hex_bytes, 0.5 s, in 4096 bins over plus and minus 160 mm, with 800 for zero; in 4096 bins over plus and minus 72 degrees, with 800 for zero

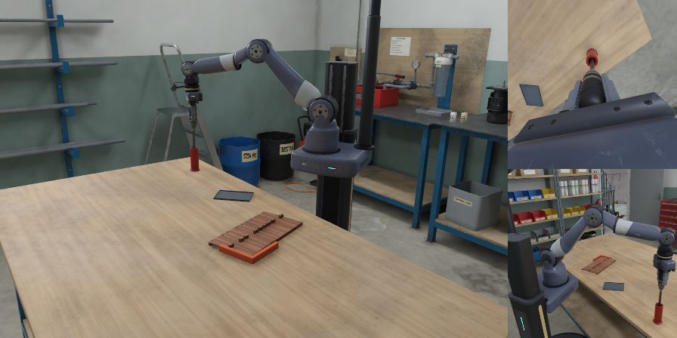R -282 402 2082, 0 100 0, -22 0 97, 35. Base. Camera 660, 0 30 95, 100 0 0

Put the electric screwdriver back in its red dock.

80E802AF0800800800FE5800800800
